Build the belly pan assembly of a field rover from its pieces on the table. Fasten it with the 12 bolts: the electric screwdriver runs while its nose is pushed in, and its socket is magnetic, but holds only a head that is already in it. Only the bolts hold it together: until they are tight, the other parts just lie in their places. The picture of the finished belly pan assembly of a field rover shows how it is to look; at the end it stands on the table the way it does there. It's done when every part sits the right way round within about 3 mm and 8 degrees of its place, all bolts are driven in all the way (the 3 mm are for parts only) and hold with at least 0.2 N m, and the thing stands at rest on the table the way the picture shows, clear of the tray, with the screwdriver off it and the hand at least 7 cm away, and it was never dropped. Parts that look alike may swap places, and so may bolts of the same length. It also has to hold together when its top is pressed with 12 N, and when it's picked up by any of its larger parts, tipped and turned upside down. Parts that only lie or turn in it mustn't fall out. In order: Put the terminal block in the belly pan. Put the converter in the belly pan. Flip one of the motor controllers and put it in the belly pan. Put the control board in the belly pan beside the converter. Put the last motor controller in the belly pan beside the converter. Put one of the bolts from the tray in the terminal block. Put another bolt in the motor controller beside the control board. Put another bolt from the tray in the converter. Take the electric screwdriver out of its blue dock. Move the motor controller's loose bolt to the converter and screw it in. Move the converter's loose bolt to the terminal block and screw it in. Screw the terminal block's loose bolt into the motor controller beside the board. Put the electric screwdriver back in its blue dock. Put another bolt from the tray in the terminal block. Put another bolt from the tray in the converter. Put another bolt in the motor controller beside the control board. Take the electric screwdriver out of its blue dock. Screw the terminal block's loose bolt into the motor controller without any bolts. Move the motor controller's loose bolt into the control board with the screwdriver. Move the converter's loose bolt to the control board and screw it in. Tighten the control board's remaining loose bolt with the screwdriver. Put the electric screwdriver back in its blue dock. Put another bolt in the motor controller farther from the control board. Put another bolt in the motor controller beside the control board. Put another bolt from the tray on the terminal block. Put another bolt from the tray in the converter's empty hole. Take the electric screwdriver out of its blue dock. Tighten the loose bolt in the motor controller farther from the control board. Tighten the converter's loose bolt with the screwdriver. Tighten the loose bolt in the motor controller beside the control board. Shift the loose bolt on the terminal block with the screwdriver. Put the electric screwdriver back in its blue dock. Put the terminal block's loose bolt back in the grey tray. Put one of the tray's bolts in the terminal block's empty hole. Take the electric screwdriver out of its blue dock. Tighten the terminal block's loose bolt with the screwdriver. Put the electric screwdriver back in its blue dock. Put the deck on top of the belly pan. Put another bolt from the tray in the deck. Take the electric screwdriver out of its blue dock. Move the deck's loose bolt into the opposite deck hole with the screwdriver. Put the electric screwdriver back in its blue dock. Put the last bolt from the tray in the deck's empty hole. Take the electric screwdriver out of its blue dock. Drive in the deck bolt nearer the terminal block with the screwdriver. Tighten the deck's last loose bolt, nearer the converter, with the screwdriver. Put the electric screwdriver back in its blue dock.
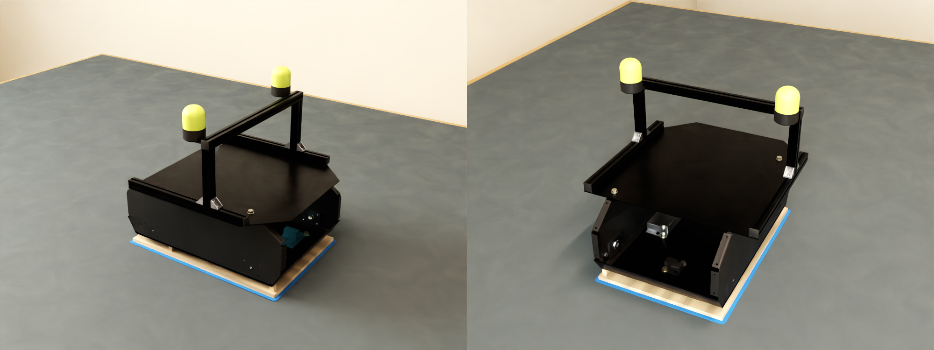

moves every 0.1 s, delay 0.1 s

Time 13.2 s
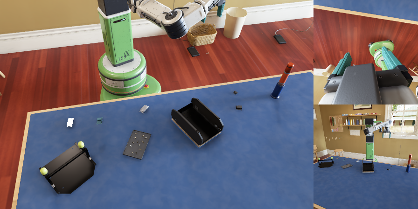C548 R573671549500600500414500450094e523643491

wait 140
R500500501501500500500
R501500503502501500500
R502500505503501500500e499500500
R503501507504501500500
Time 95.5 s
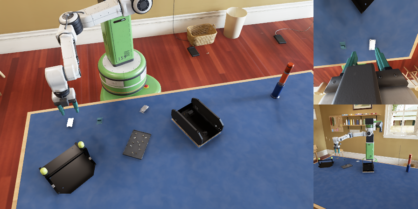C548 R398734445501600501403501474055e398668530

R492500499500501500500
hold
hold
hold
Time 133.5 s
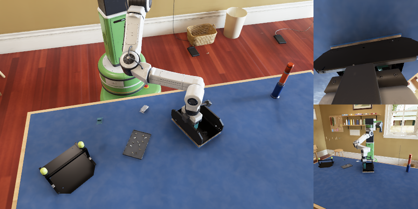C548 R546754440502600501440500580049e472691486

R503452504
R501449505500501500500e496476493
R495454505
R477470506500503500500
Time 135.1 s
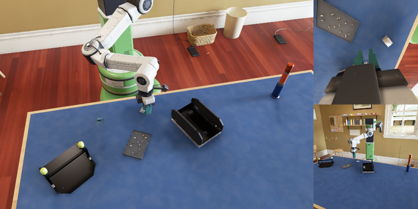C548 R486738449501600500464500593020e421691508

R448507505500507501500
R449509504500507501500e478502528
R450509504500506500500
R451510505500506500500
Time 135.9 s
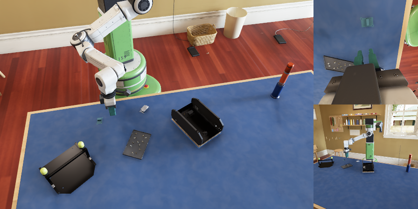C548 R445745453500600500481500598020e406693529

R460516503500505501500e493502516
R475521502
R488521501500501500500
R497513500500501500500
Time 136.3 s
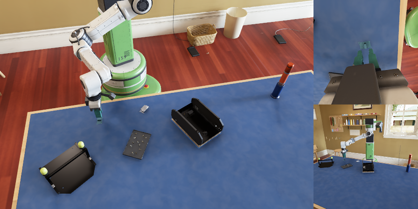C548 R429752455500600500488500599020e403695536

R499504500
hold
hold
hold
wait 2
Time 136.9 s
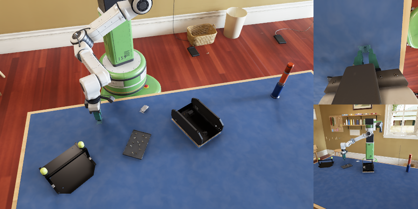C548 R428755455500600500489500599020e403697537

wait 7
R500503500
R500508500
R500513500
R500514500
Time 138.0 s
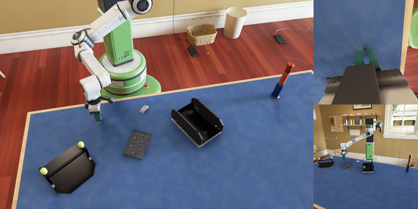C548 R428759454500600500489500599020e404698537

R500511500
R500505500
hold
hold
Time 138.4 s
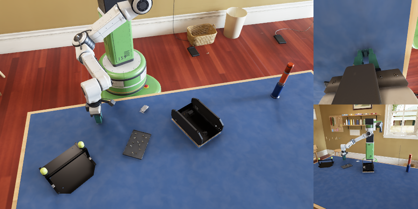C548 R428762454500600500489500599020e405700537

R500500500500500500480
hold
hold
hold
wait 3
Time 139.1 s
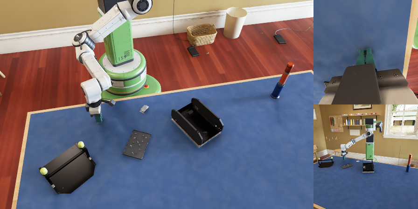C548 R428762454500600500489500599007e405700537

hold
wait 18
R501496500e498495500
R502485500500499500500
R507473499500496500500
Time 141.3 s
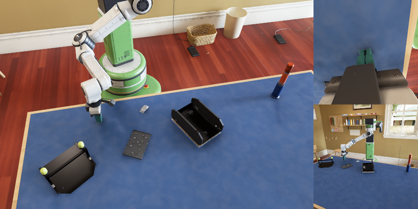C548 R429760454500600500489500599007e404698537

R521467500500489500500
R533466501500482500500e497482488
R539467502500479500500
R539469501501478500500
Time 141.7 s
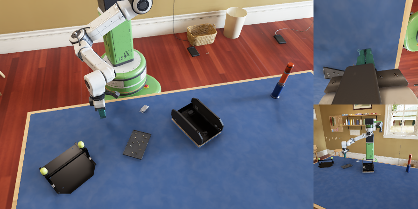C548 R439747455499600500470500595007e403691532

R542473500501477499500
R545478500500475499500e508485476
R548482501500474500500
R549486502500473500500
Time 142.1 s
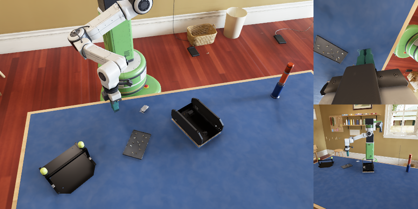C548 R457736455500600500439500579007e407685522

R549490502500473500500
R548493502500473499500
R550496501500472499500e522492472
R552498500500472500500
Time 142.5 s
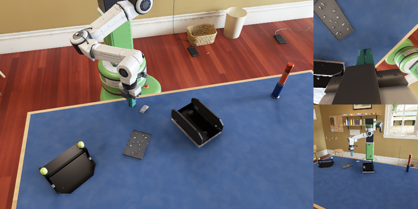C548 R475732456500600500415500553007e413683514

R552499500500472500500
R551500500500472500500
R551499500500473500500
R551500500500473500500e535493474
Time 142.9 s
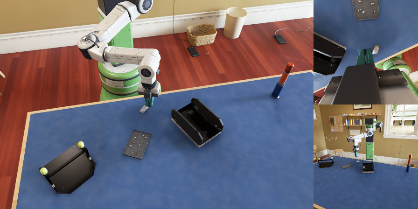C548 R498732456500600500401500513007e425681501

R552501501500472499500
R552501501500472499500
R552501501500472500500
R548504501499474500500e540495482
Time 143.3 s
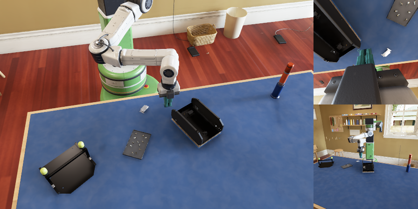C548 R520732456500600501404500472007e441679491

R539517501500478499500
R529530501500484499500
R516539501500492500500
R505541500499497500500e507520504
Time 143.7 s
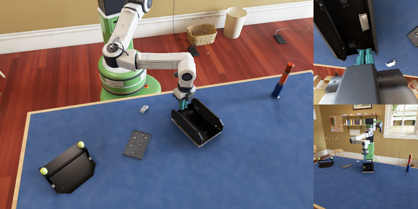C548 R538741457500600501419500441007e458683486

R500534500
R500524500
R500512500
hold
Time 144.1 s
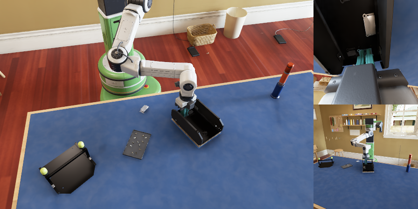C548 R539754457500600500420500440007e459688487

hold
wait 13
R500500500
R499502500
R499503500
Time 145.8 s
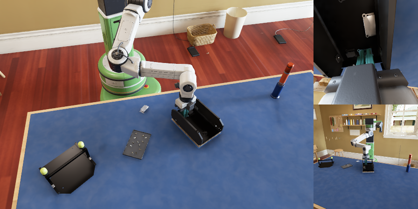C548 R539755457500600500420500440007e458689487

R500503500499501499500
R500503500
hold
R500502501
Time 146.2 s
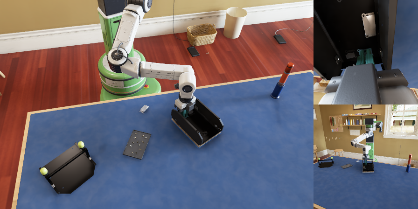C548 R538756457501600499419500441007e458689488

R500502501
hold
R499501500
hold
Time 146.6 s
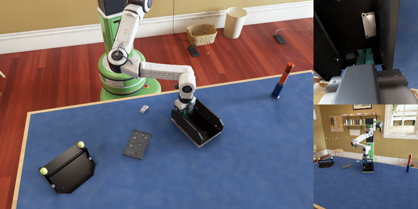C548 R538757457501600499419500441007e458690488

R500501500
hold
hold
R500500501
hold
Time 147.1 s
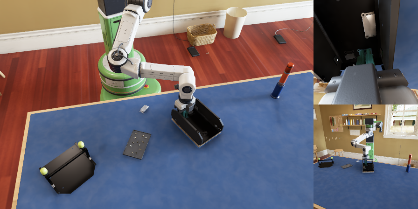C548 R538757457501600499419500441007e458690488

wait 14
R500500500500500500515
R500500500500500500508
hold
hold
hold
hold
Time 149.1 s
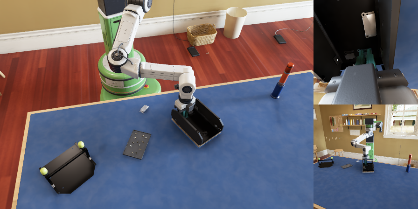C548 R538757457501600499419500441015e458690488

hold
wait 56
R500492500
R501479500e499487495
R501465500
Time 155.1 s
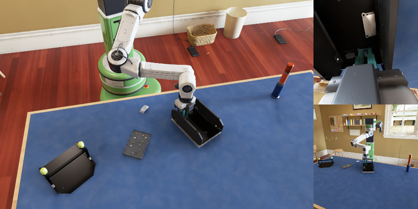C548 R538753457501600499419500441015e458688487

R501454500
R493454503500498500500
R478464508501495501500e477479502
R463478512501493501540
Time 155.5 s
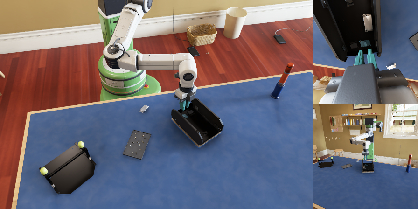C548 R535736458500600499421500438015e453679486

R455492515500491500500
R450501517501490500500
R448502517501490501500e453498525
R448502515501491501500
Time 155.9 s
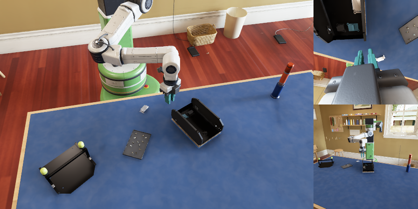C548 R517734464501600500429500429022e438678492

R450502514501491500500
R456501512500491500500
R465500511500493501500
R477499507501496501500
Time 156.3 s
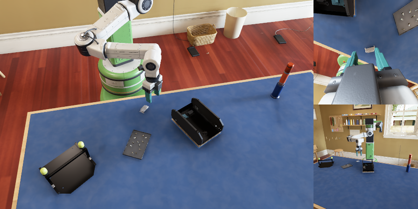C548 R497735470500600500439500421055e420678505

R490499503
R498500501500499500500
hold
hold
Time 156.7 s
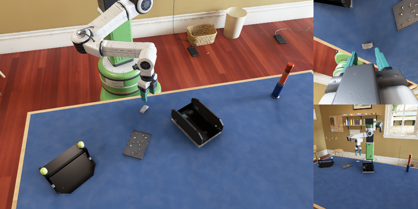C548 R493734471500600500442500419055e415677509

hold
R500499500
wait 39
R499501500
R494511503500499500500e496503505
R489524506500498500500
R485534507500497500500
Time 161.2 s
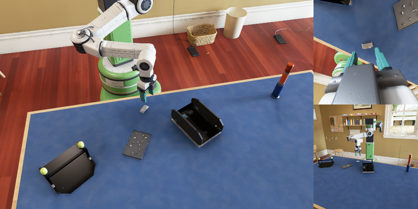C548 R490739472500600500443500418055e414679511

R485539506500496500500
R490536504
R496528502
R499516500
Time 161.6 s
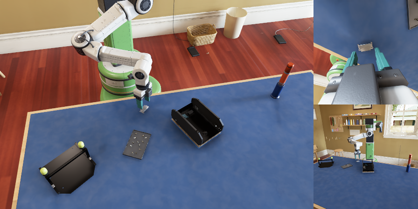C548 R486754474500600501446501416055e412687516

R500506500
R500500500
hold
hold
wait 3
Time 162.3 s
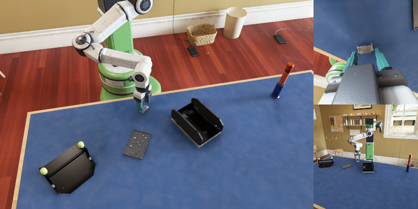C548 R486756474500600501446500416055e412688517

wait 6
R500503500
R501509501e501502500
R501513501
R500513501
R500509501
